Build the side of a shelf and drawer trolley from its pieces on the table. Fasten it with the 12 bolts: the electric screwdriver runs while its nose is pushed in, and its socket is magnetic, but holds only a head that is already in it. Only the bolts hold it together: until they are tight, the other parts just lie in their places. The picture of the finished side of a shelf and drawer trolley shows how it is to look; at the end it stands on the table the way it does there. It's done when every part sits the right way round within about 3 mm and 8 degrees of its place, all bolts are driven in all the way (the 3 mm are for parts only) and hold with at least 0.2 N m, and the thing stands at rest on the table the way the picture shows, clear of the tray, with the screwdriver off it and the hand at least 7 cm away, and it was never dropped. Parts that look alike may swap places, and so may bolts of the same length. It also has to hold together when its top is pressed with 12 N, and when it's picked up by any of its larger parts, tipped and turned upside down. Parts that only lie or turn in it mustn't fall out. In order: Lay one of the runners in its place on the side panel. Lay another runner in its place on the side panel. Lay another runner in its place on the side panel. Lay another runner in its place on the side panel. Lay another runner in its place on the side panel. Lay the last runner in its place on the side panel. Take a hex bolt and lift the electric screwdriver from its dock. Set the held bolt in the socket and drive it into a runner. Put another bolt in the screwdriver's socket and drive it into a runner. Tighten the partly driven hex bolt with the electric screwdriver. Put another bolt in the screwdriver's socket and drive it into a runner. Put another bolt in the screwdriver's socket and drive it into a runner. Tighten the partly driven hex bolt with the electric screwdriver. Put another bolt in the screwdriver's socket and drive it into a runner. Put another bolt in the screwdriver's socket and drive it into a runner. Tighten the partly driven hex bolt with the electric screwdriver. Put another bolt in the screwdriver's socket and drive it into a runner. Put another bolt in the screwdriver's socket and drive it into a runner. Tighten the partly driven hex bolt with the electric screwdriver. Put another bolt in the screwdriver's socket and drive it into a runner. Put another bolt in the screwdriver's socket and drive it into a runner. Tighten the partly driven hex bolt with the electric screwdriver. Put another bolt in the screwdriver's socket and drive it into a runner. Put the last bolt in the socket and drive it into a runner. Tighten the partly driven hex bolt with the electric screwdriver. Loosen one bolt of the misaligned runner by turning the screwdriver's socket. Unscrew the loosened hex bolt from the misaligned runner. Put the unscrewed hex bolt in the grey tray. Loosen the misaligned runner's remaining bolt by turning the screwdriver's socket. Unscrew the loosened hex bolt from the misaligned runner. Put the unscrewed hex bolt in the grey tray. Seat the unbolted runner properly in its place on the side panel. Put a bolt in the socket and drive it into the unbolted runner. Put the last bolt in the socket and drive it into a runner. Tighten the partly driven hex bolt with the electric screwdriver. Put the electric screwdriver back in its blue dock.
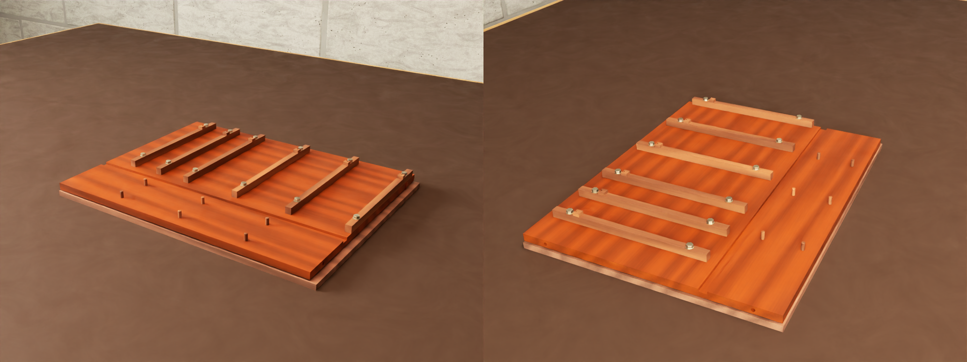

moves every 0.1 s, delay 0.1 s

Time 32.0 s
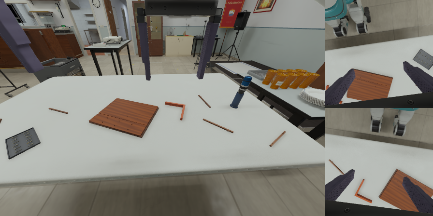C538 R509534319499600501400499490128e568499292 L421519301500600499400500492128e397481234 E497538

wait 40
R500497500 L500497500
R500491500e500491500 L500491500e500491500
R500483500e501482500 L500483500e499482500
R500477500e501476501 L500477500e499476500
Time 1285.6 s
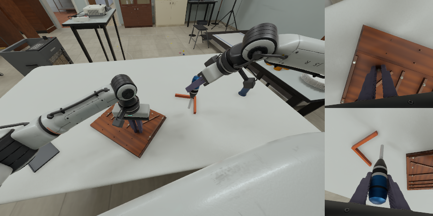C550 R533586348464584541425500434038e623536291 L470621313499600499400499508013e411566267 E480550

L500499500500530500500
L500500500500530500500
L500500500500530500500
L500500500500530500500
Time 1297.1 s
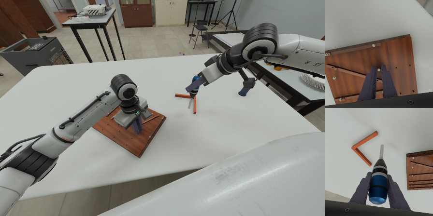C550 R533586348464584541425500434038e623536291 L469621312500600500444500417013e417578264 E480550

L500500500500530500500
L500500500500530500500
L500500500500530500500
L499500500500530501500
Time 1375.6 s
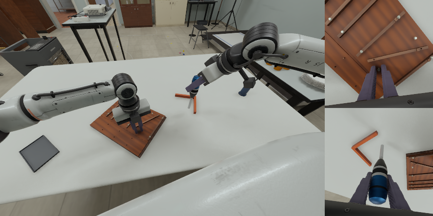C550 R533586348464584541425500434038e624536291 L472620311499600501593501538014e409547271 E480550

L500500500500554499500
L500500500500542500500
L500500500501519500500
L500500500
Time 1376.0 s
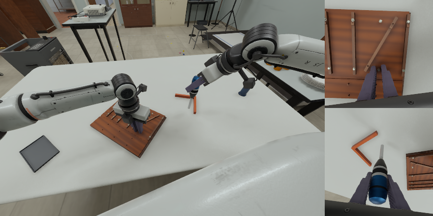C550 R533587348464584541425500434038e624536291 L471620311500600501593501464014e409547271 E480550

L499500500500500500500
L500500500500500500486
hold
hold
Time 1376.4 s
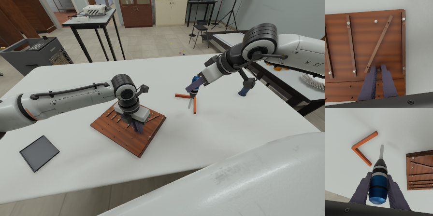C550 R533587348464584541425500434038e623536291 L471620311500600502592501460014e408547271 E480550

hold
hold
hold
L500500499499488500500e500497500
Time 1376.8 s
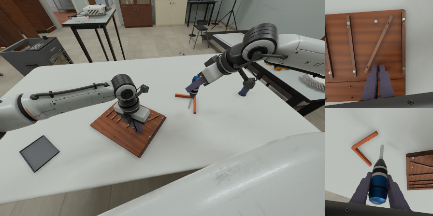C550 R533586348464584541425500434038e624536291 L471620311500600502592501460006e408547271 E480550

L500500499499466500500
L500500499500451500500
L500500499500447500500
L500500499500446499500e499502500
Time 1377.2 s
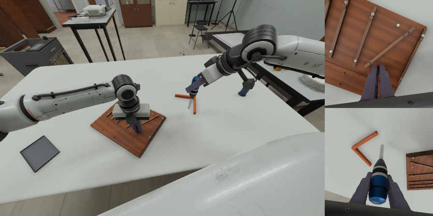C550 R533587348464584541425500434038e624536291 L472621311499600501599501514006e409548271 E480550

L500500499500446500500
L500500499500446500500
L500500499500446500500
L501500499500446499500
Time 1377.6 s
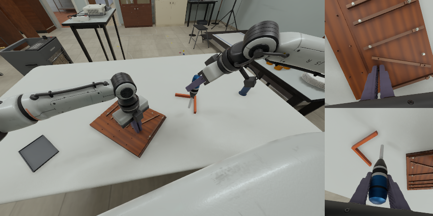C550 R533585348464584541425500434038e623535291 L472619312499600501556500583006e408548271 E480550

L501500499499446499500e501502500
L501500499499446500500
L501500499500446500500
L501500500500447500500
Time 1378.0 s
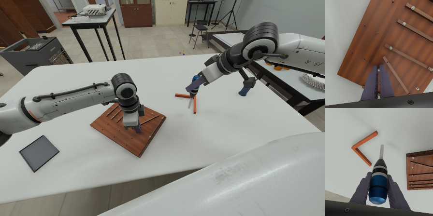C550 R533586348464584541425500434038e623536291 L472620313498600499477500597006e409550270 E480550

L501500500500447499500
L501500500500446499500e499504499
L501500499500446499500
L501500500500446499500
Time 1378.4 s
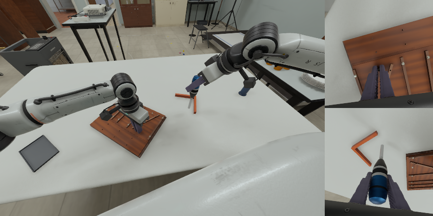C550 R533586348464584541425500434038e624535291 L471620313500600499413500549006e409552270 E480550

L500500500500446500500
L500500500500446500500
L500500500500446499500e500504498
L500500500500446499500
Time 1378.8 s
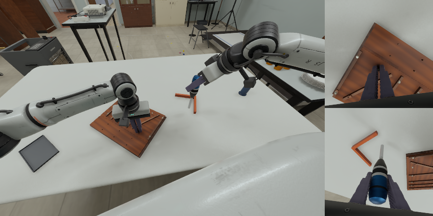C550 R533586348464584541425500434038e623536291 L470620313500600499405500468006e409555269 E480550

L500500500500446500500
L500500500500446500500
L500500500500447500500e500507499
L500500500500447500500
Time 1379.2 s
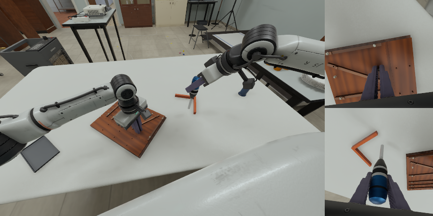C550 R533587348464584541425500434038e623536291 L469620312501600500459500409006e409559269 E480550

L500500500500446500500
L499501500500458500514
L499501499500480500508
hold
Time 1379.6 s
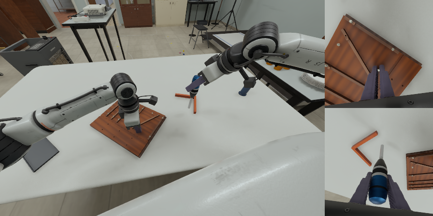C550 R533586348464584541425500434038e623536291 L470620311501600501526500403008e410562268 E480550

L500500500
hold
hold
hold
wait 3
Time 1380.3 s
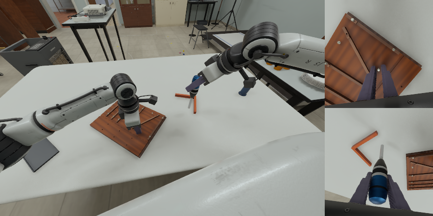C550 R533586348464584541425500434038e623536291 L470620311501600500527500404014e410562268 E480550

hold
L500500500500509500500e498495500
L500500500500530500500
L500500500500547500500
L500500500500553500500
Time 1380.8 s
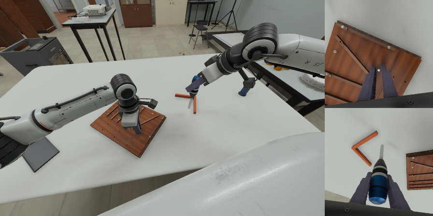C550 R533586348464584541425500434038e623536291 L469620311501600500496500400014e410561268 E480550

L500499500500554500500e497490501
L500500500500554500500
L500500500500553500500
L499500499500553500500
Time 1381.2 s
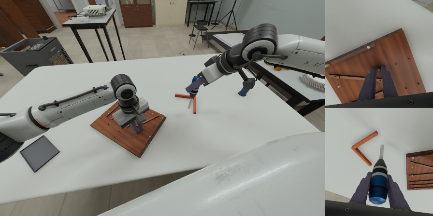C550 R533587348464584541425500434038e624536291 L469621312501600500424500435014e409557269 E480550

L500499499500554500500
L500499500500554500500e500491502
L500500500500554500500
L500500500500554500500
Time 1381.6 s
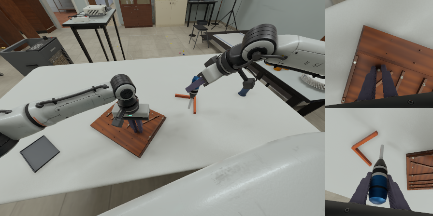C550 R533587348464584541425500434038e624536291 L470621313500600499401500512014e408555269 E480550

L500500500500554500500
L500500500500554500500
L500500500500554501500e500492502
L500500500500554501500
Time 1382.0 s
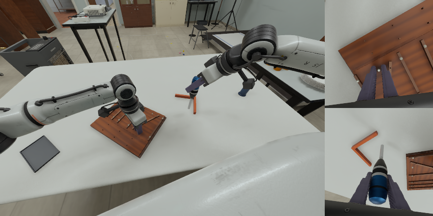C550 R533587348464584541425500434038e624536291 L471621313500600499442501581014e408553270 E480550

L500499500500554500500
L500499500500553499500
L499500499500553500500e499494500
L499500500500554500500
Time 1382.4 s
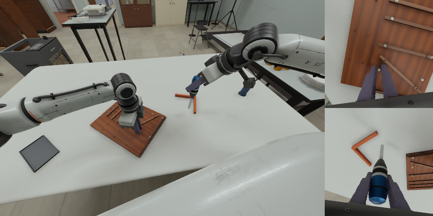C550 R533586348464584541425500434038e624536291 L472620312499600499520501598014e408550270 E480550

L500500500500554500500
L500500500501554500500
L501500500501554500500
L500500500500554500500e500494501
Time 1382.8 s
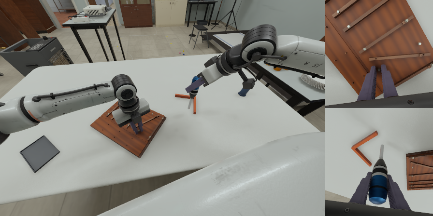C550 R533587348464584541425500434038e624536291 L472621311499600501586500551014e408549270 E480550

L500500500500554500500
L500500500500554500500
L500500500500545500500
L500500500500524500500
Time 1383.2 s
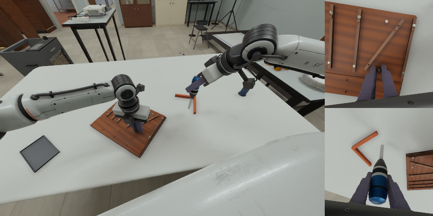C550 R533587348464584541425500434038e624536291 L471621311500600501596501472014e408547271 E480550

hold
hold
L500500500500500500486
hold
hold
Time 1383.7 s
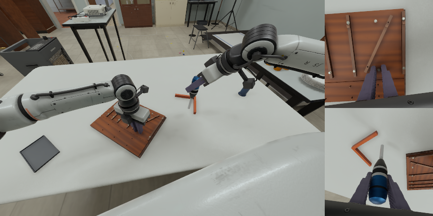C550 R533587348464584541425500434038e624536291 L471621311500600501592501460014e408547271 E480550

hold
hold
hold
L500500500500491500500
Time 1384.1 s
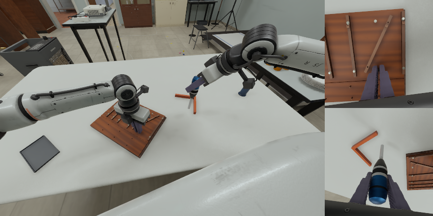C550 R533587348464584541425500434038e624536291 L471621311500600501592501460006e408547271 E480550

L500500500500470500500e500499501
Re500501500 L500500500500453500500
L500500500500447500500
L500500500500446500500
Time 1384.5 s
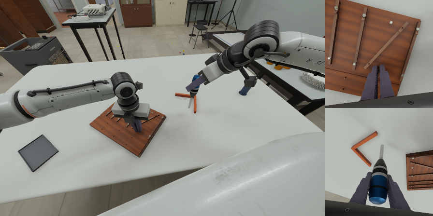C550 R533586348464584541425500434038e623535291 L471619311499600501600501500006e408545271 E480550

L500500500500446500500
L500500500500446500500
L500500500500446500500
L500500500500446500500
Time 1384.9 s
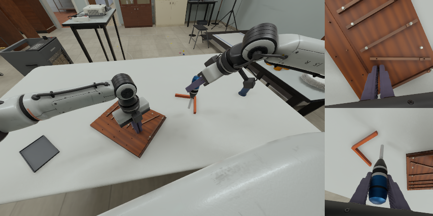C550 R533586348464584541425500434038e623536291 L472620312499600500568501574006e409548271 E480550

L500500500500446500500
L500500500500446500500e500502500
L500500500500446500500
L500500500500446500500
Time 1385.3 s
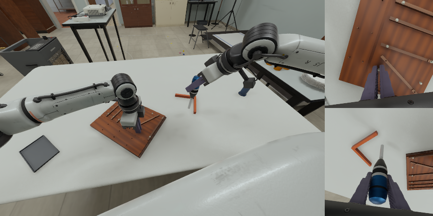C550 R533586348464584541425500434038e624536291 L472620313499600499491501600006e408550270 E480550

L500499500500447500500
L500499500500447500500
L500499500500446500500e500503499
L500499500500446500500
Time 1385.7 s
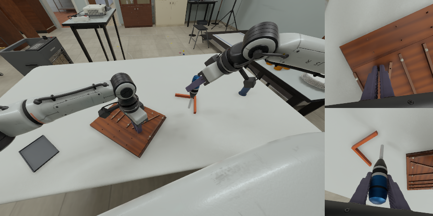C550 R533586348464584541425500434038e624535291 L471620313500600499421500561006e408552270 E480550

L500499500500446500500
L500499500500446500500e500505499
L500499500500446500500
L500499500500446500500
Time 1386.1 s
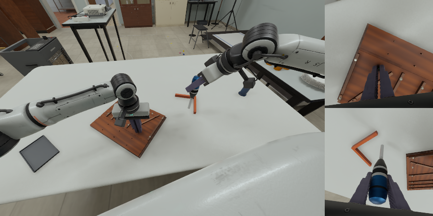C550 R533586348464584541425500434038e624536291 L470620313500600499402500482006e409555269 E480550

L501500500500446499500e500505498
L501500500501446499500
L501500500501446500500
L500500500500447500500
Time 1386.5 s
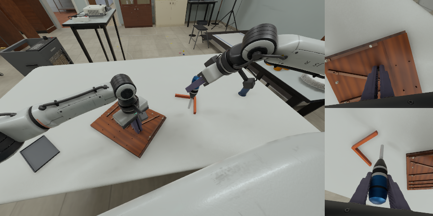C550 R533587348464584541425500434038e624536291 L469621312501600500447500415006e409558269 E480550

L500500500500447499500e501507499
L500500500500455499514
L501500500500475500508
hold
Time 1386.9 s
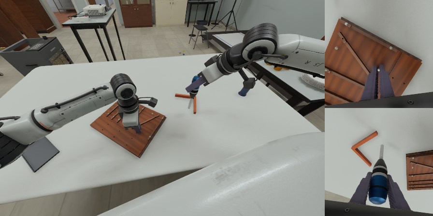C550 R533586348464584541425500434038e624536291 L470620311501600500521500402006e410561268 E480550

hold
hold
hold
hold
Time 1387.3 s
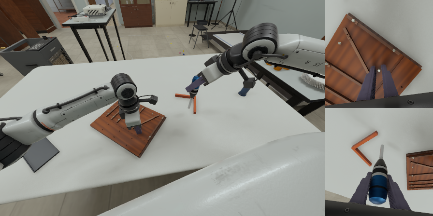C550 R533586348464584541425500434038e624536291 L470620311501600500527500404014e410561268 E480550

hold
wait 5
L499500500500507500500
L499499500500527500500
L500499500500546500500
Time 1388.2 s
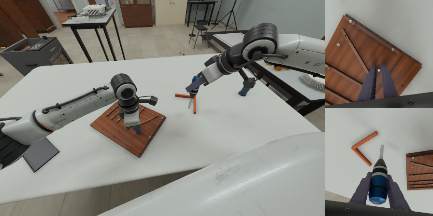C550 R533586348464584541425500434038e623536291 L470620311501600500517500401014e410561268 E480550

L500500499500553500500e497490501
L500500500500554500500
L500500500500554500500
L500500500500554500500
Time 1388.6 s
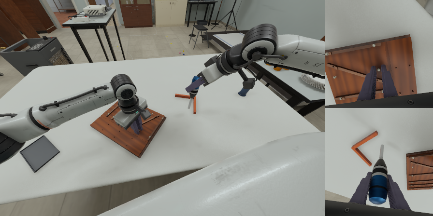C550 R533587348464584541425500434038e624536291 L469621312501600500441500420014e409558269 E480550

L500500500500554500500
L500500500500554500500e498491502
L500500500500554500500
L500499499500554500500
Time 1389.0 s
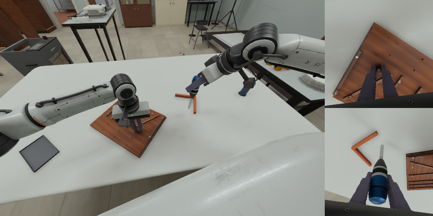C550 R533586348464584541425500434038e624535291 L470620313500600499401500490014e408554269 E480550

L501499499500553500500
L500500499500553500500
L500500500500554500500e501492502
L500500500500554500500
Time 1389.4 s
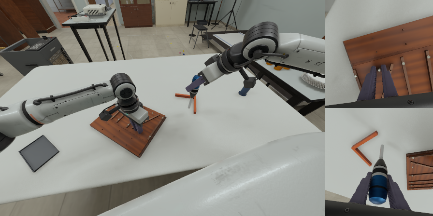C550 R533586348464584541425500434038e623535291 L471620313500600499425501566014e408552270 E480550

L500499500500554500500
L500499500500554501500
L500500500500554500500
L500501500500554500500e500494501
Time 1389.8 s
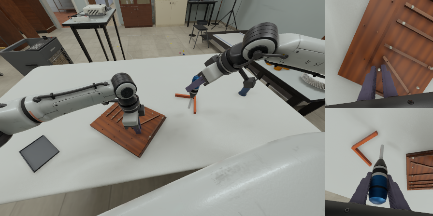C550 R533586348464584541425500434038e624536291 L472620313499600499498501600014e409550270 E480550

L499501500501554500500
L500500500501554500500
L500500500500553500500
L500500500500553500500e501494501
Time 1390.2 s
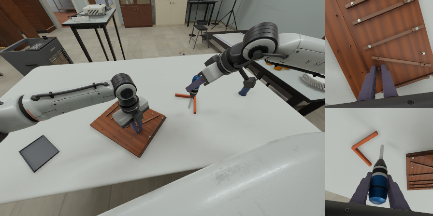C550 R533586348464584541425500434038e624536291 L472620312499600501573500569014e408548271 E480550

L500500500500554500500
L500500500500554500500
L500500500500554500500
L500499500500547500500
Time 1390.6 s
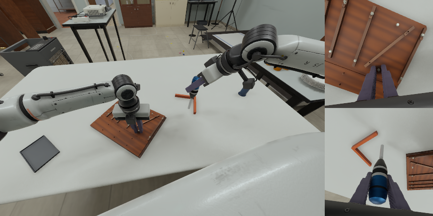C550 R533587348464584541425500434038e624536291 L471621311499600501600501493014e409547271 E480550

L500499500500526500500
L500500500500508500500
hold
L500500500500500500486
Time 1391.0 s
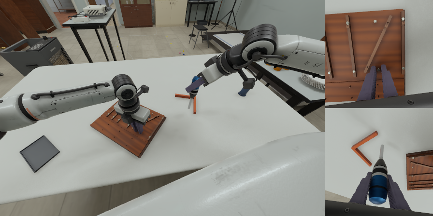C550 R533587348464584541425500434038e624536291 L471621310500600501592501460014e409547271 E480550

hold
hold
hold
L500500500500493500500
L500500499500472500500e499499500
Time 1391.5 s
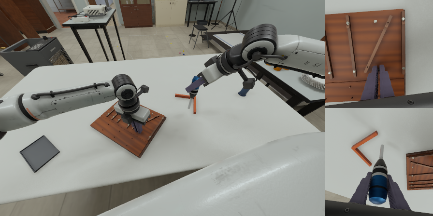C550 R533587348464584541425500434038e624536291 L471621311500600501592501460006e409547271 E480550

L500500499500454500500
L500500500500447500500
L500500500500446500500
L500500500500446500500e500501500
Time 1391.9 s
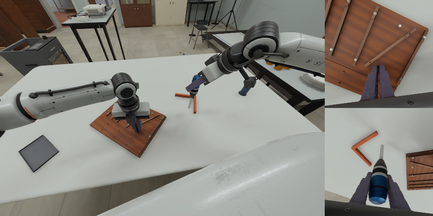C550 R533586348464584541425500434038e623535291 L472620311499600501598501519006e408546271 E480550

L500500499500446500500
L500500499500446500500
L500500499500446500500
L500501499500446500500
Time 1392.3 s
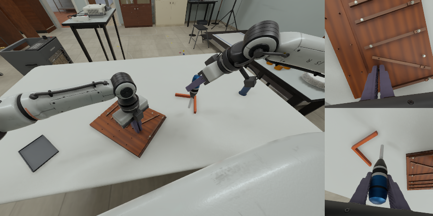C550 R533585348464584541425500434038e623535291 L472619312499600501553500585006e408547271 E480550

L500501499500447500500e501503499
L500501499499447500500
L500501499499446499500
L500500500500446500500e499504500
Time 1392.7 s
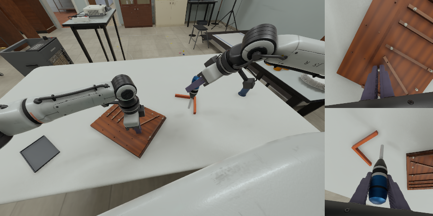C550 R533587348464584541425500434038e624536291 L472621313499600500473500596006e409551270 E480550

L500500500500446500500
L500500499500446500500
L500500499500446499500
L500500500499446499500e501504499
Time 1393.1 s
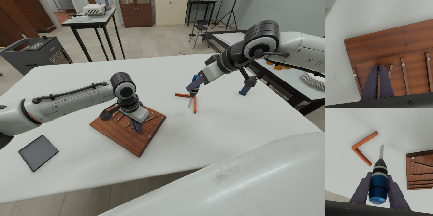C550 R533585348464584541425500434038e623535291 L470619313500600500411500545006e408552270 E480550

L500500500499446500500
L501500500500446500500
L501500500500446500500
L500500500500447499500
